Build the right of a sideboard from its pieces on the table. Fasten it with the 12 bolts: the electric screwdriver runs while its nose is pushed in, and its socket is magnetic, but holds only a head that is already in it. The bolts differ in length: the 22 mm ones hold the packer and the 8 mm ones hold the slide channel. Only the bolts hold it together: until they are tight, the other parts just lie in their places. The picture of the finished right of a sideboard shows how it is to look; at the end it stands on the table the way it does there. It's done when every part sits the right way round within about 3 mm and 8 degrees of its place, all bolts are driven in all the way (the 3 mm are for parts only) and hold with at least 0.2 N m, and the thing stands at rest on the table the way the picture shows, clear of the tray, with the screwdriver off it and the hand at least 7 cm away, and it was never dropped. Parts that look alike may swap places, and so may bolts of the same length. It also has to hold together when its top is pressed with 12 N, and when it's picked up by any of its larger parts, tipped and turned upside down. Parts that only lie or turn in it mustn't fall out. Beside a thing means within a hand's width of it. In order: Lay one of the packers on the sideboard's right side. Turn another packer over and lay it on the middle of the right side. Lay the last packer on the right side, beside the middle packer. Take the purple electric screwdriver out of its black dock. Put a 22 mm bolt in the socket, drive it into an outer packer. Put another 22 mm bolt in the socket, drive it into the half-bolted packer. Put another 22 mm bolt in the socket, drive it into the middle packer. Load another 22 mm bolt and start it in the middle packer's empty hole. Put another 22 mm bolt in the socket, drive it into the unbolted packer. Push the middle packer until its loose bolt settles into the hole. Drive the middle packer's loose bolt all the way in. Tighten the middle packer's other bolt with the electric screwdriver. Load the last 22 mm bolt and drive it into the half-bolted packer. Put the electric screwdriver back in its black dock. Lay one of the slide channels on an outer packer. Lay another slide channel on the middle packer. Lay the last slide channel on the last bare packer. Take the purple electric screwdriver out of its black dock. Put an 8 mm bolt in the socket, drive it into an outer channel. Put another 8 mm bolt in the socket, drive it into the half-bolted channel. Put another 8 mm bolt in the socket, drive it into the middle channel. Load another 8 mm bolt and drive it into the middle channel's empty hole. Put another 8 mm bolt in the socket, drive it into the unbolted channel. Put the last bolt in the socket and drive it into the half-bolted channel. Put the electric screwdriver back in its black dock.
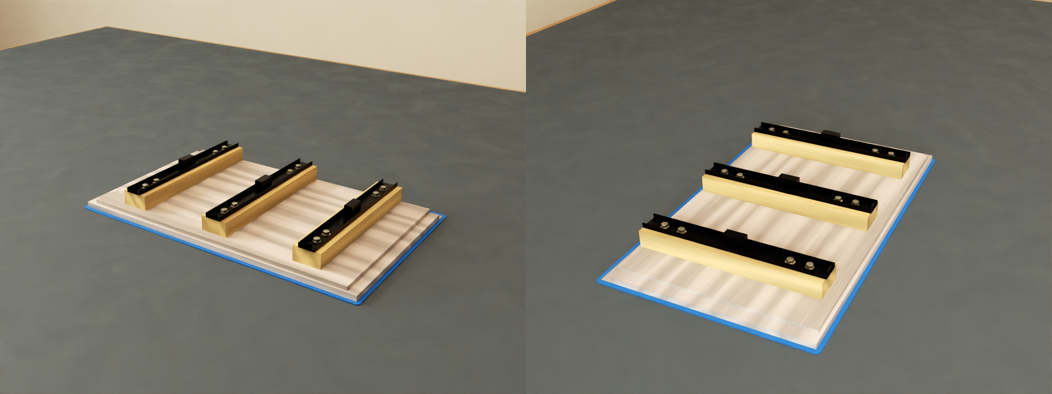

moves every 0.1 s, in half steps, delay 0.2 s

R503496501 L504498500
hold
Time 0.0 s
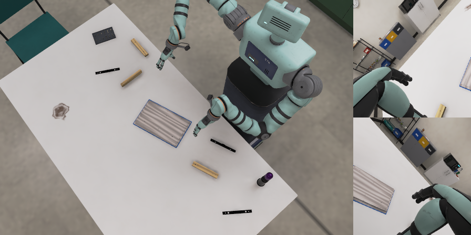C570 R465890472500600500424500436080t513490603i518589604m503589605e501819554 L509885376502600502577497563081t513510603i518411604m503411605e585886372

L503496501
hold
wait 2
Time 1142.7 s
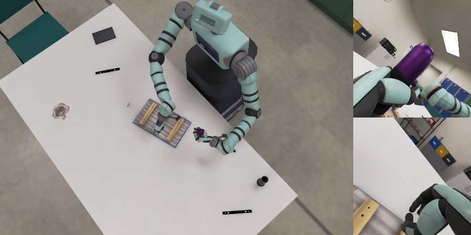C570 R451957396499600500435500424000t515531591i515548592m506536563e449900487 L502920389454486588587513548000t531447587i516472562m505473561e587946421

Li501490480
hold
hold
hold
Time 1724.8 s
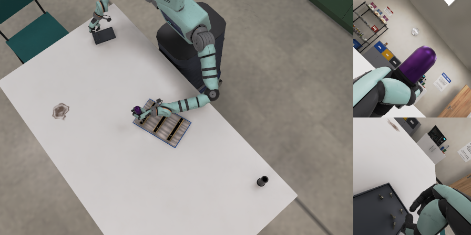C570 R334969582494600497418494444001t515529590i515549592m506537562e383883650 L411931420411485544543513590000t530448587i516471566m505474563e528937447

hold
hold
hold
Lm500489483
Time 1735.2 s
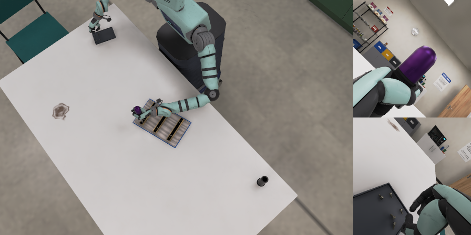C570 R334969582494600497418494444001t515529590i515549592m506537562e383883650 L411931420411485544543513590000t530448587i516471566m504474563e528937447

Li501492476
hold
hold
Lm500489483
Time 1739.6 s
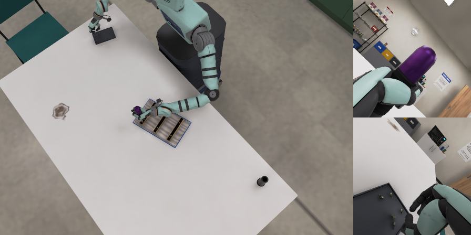C570 R334969582494600497418494444001t515529590i515549592m506537562e383883650 L411931420411485544543513590000t530448587i516471566m504474563e528937447

hold
Lm500489483
hold
hold
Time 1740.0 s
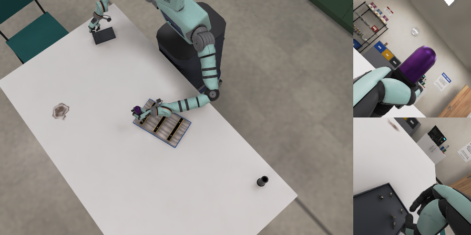C570 R334969582494600497418494444001t515529590i515549592m506537562e383883650 L411931420411485544543513590000t530448587i516471566m504474563e528937447

hold
hold
hold
hold
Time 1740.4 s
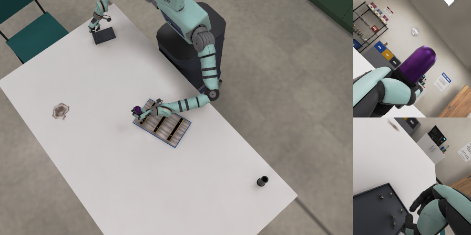C570 R334969582494600497418494444001t515529590i515549592m506537562e383883650 L411931420411485544543513590000t530448587i516471566m504474563e528937447

hold
Li501492476m501489483
hold
hold
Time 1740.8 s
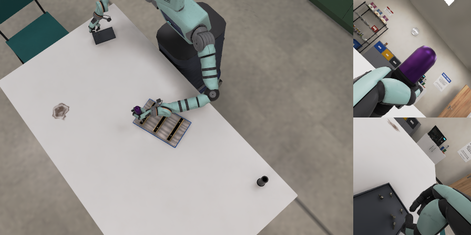C570 R334969582494600497418494444001t515529590i515549592m506537562e383883650 L411931420411485544543513590000t530448587i516471566m504474563e528937447

hold
hold
Lm500489483
hold
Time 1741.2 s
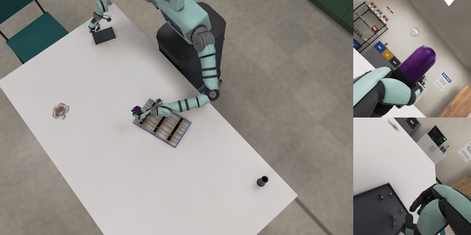C570 R334969582494600497418494444001t515529590i515549592m506537562e383883650 L411931420411486544543513590000t530448587i516471566m505474563e528937447

hold
hold
hold
hold
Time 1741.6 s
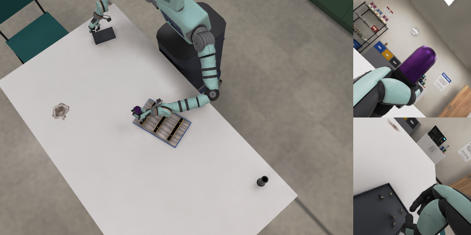C570 R334969582494600497418494444001t515529590i515549592m506537562e383883650 L411931420411485544543513590000t530448587i516471566m505474563e528937447

hold
Lm499489483
hold
Li500492476
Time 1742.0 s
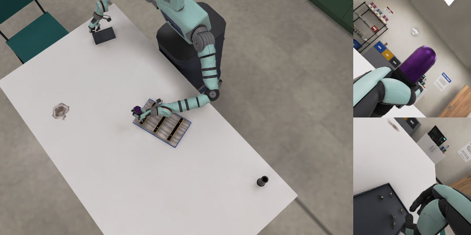C570 R334969582494600497418494444001t515529590i515549592m506537562e383883650 L411931420411485544543513590000t530448587i516471566m505474563e528937447

hold
hold
hold
Lm500489483
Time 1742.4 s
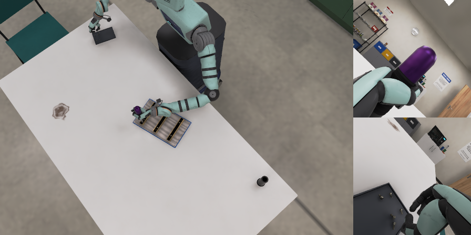C570 R334969582494600497418494444001t515529590i515549592m506537562e383883650 L411931420411485544543513590000t530448587i516471566m504474563e528937447

hold
hold
hold
hold
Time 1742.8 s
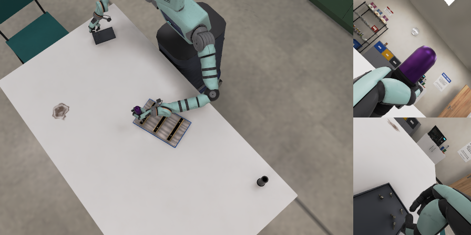C570 R334969582494600497418494444001t515529590i515549592m506537562e383883650 L411931420411485544543513590000t530448587i516471566m504474563e528937447

hold
hold
hold
Li501492476m501489483
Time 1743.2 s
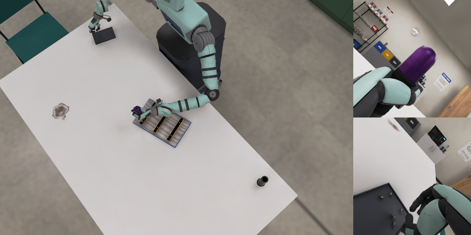C570 R334969582494600497418494444001t515529590i515549592m506537562e383883650 L411931420411485544543513590000t530448587i516471566m504474563e528937447

hold
hold
hold
hold
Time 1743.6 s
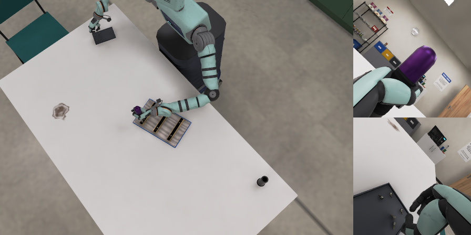C570 R334969582494600497418494444001t515529590i515549592m506537562e383883650 L411931420411485544543513590000t530448587i516471566m505474563e528937447

Lm500489483
hold
hold
hold
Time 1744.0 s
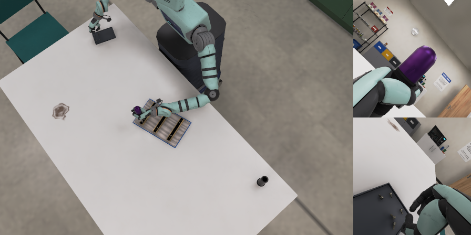C570 R334969582494600497418494444001t515529590i515549592m506537562e383883650 L411931420411486544543513590000t530448587i516471566m505474563e528937447

hold
hold
Lm499489483
hold
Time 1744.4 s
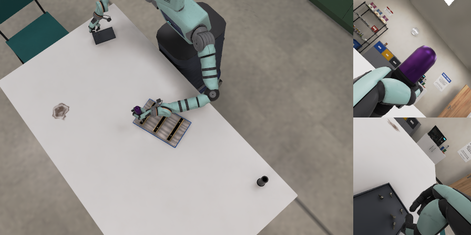C570 R334969582494600497418494444001t515529590i515549592m506537562e383883650 L411931420411485544543513590000t530448587i516471566m505474563e528937447

Li500492476
hold
hold
hold
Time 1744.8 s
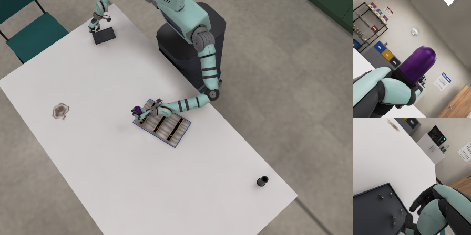C570 R334969582494600497418494444001t515529590i515549592m506537562e383883650 L411931420411485544543513590000t530448587i516471566m504474563e528937447

Lm500489483
hold
hold
hold
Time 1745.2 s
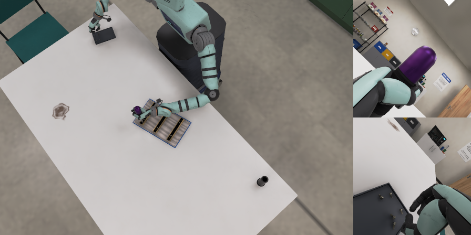C570 R334969582494600497418494444001t515529590i515549592m506537562e383883650 L411931420411485544543513590000t530448587i516471566m504474563e528937447

hold
hold
hold
Li501492476
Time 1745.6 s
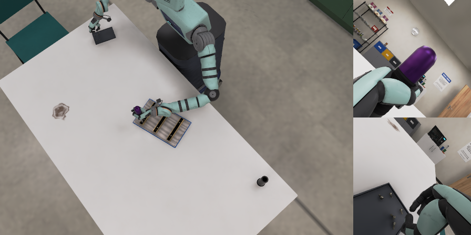C570 R334969582494600497418494444001t515529590i515549592m506537562e383883650 L411931420411485544543513590000t530448587i516471566m504474563e528937447

Lm501489483
hold
hold
hold
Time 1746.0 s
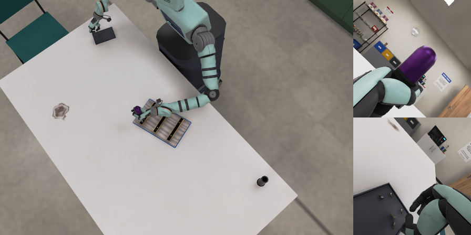C570 R334969582494600497418494444001t515529590i515549592m506537562e383883650 L411931420411485544543513590000t530448587i516471566m505474563e528937447

hold
hold
Lm500489483
hold
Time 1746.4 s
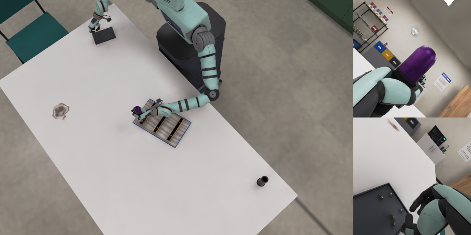C570 R334969582494600497418494444001t515529590i515549592m506537562e383883650 L411931420411486544543513590000t530448587i516471566m505474563e528937447

hold
hold
hold
hold
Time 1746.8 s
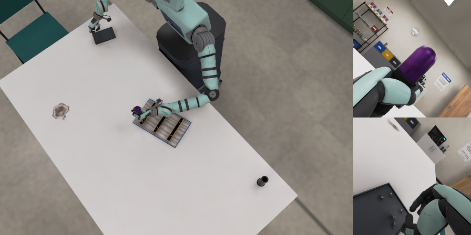C570 R334969582494600497418494444001t515529590i515549592m506537562e383883650 L411931420411485544543513590000t530448587i516471566m505474563e528937447

Li500492476m499489483
hold
hold
hold
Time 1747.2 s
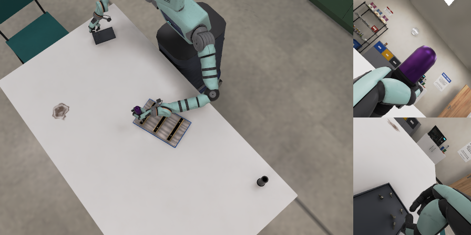C570 R334969582494600497418494444001t515529590i515549592m506537562e383883650 L411931420411485544543513590000t530448587i516471566m504474563e528937447

hold
hold
hold
Lm500489483
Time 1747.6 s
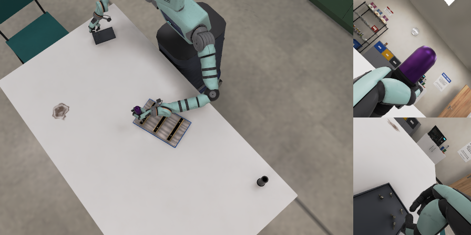C570 R334969582494600497418494444001t515529590i515549592m506537562e383883650 L411931420411485544543513590000t530448587i516471566m504474563e528937447

hold
hold
hold
Li501492476
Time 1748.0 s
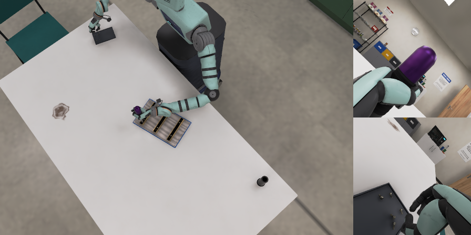C570 R334969582494600497418494444001t515529590i515549592m506537562e383883650 L411931420411485544543513590000t530448587i516471566m504474563e528937447

hold
hold
Lm501489483
hold
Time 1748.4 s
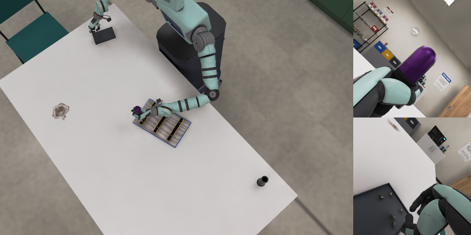C570 R334969582494600497418494444001t515529590i515549592m506537562e383883650 L411931420411485544543513590000t530448587i516471566m504474563e528937447

hold
hold
hold
hold
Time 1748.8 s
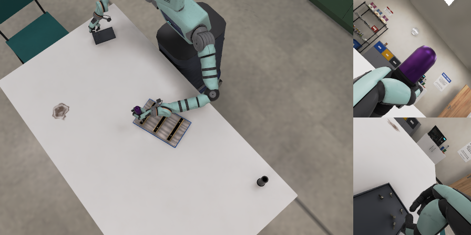C570 R334969582494600497418494444001t515529590i515549592m506537562e383883650 L411931420411486544543513590000t530448587i516471566m505474563e528937447

Lm500489483
hold
hold
hold
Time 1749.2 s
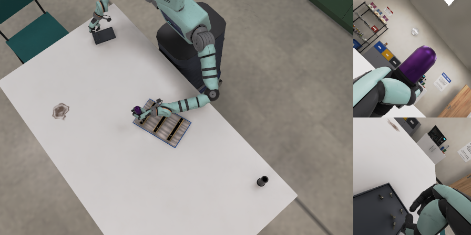C570 R334969582494600497418494444001t515529590i515549592m506537562e383883650 L411931420411486544543513590000t530448587i516471566m505474563e528937447

hold
Li500492476m499489483
hold
hold
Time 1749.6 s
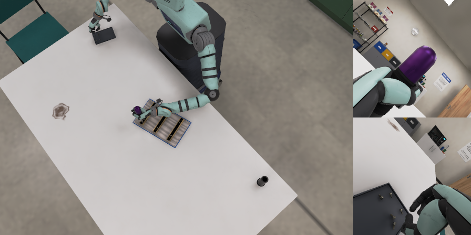C570 R334969582494600497418494444001t515529590i515549592m506537562e383883650 L411931420411485544543513590000t530448587i516471566m505474563e528937447

hold
hold
hold
hold
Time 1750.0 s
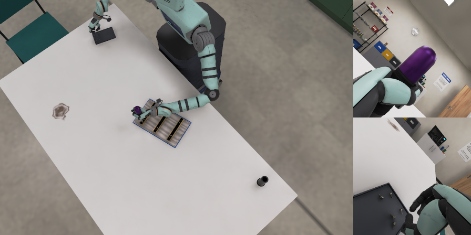C570 R334969582494600497418494444001t515529590i515549592m506537562e383883650 L411931420411485544543513590000t530448587i516471566m504474563e528937447

Lm500489483
hold
hold
hold
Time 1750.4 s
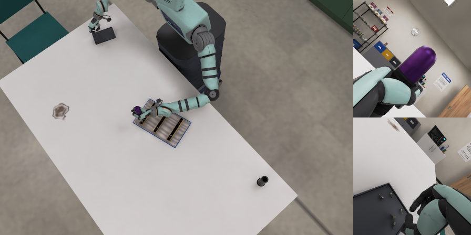C570 R334969582494600497418494444001t515529590i515549592m506537562e383883650 L411931420411485544543513590000t530448587i516471566m504474563e528937447

hold
Li501492476
Lm501489483
hold
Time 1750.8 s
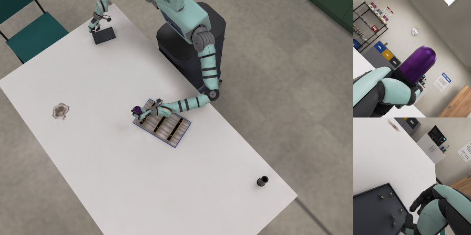C570 R334969582494600497418494444001t515529590i515549592m506537562e383883650 L411931420411485544543513590000t530448587i516471566m504474563e528937447

hold
hold
hold
hold
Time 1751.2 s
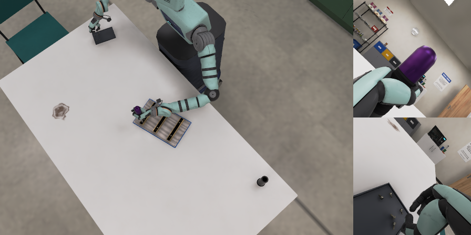C570 R334969582494600497418494444001t515529590i515549592m506537562e383883650 L411931420411486544543513590000t530448587i516471566m505474563e528937447

Lm500489483
hold
hold
hold
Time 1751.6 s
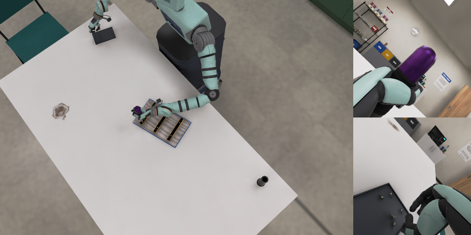C570 R334969582494600497418494444001t515529590i515549592m506537562e383883650 L411931420411486544543513590000t530448587i516471566m505474563e528937447

hold
Lm499489483
hold
Li500492476
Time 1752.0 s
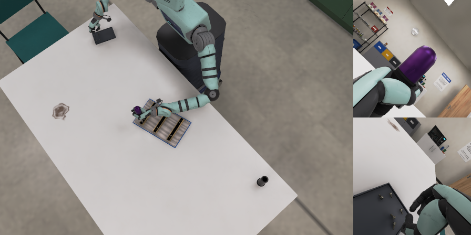C570 R334969582494600497418494444001t515529590i515549592m506537562e383883650 L411931420411485544543513590000t530448587i516471566m505474563e528937447

hold
hold
hold
hold
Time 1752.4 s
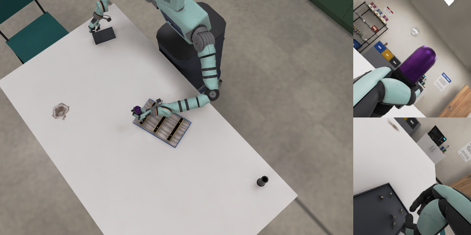C570 R334969582494600497418494444001t515529590i515549592m506537562e383883650 L411931420411485544543513590000t530448587i516471566m504474563e528937447

Lm500489483
hold
hold
hold
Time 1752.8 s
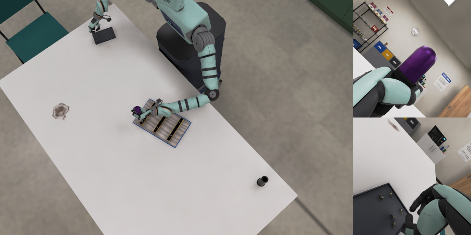C570 R334969582494600497418494444001t515529590i515549592m506537562e383883650 L411931420411485544543513590000t530448587i516471566m504474563e528937447

hold
Lt499489493
Lm501489483
Li501492476
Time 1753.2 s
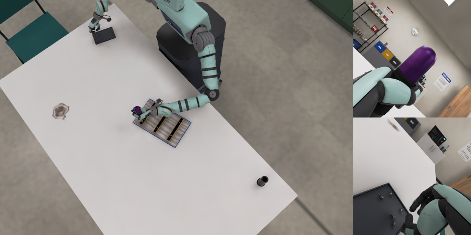C570 R334969582494600497418494444001t515529590i515549592m506537562e383883650 L411931420411485544543513590000t530448587i516471566m504474563e528937447

Lt498489493
hold
hold
hold
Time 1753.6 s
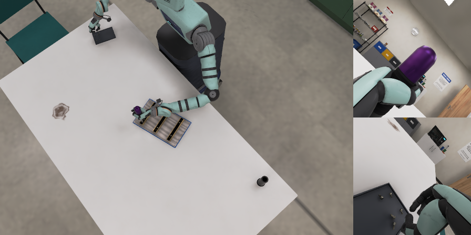C570 R334969582494600497418494444001t515529590i515549592m506537562e383883650 L411931420411486544543513590000t531448587i517471566m505474563e528937447

hold
Lm500489483
hold
hold
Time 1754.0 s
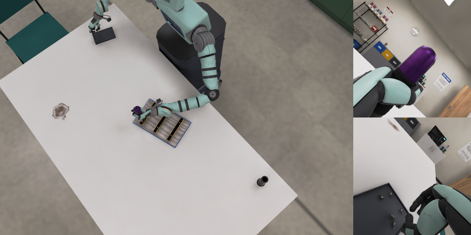C570 R334969582494600497418494444001t515529590i515549592m506537562e383883650 L411931420411486544543513590000t531448587i517471566m505474563e528937447

Lm499489483
Li500492476
Lt497489493
hold
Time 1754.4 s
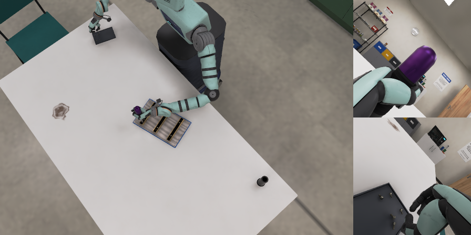C570 R334969582494600497418494444001t515529590i515549592m506537562e383883650 L411931420411485544543513590000t531448587i516471566m504474563e528937447

hold
hold
hold
hold
